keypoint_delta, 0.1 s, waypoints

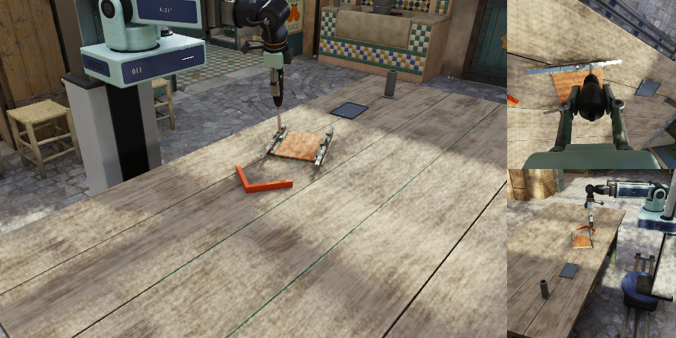R 71 409 1220, 8 96 27, 31 -28 91, 37. Base. Camera 610, 0 50 87, 100 0 0

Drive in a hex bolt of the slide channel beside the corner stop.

R508489524501494498478522432 B500500500
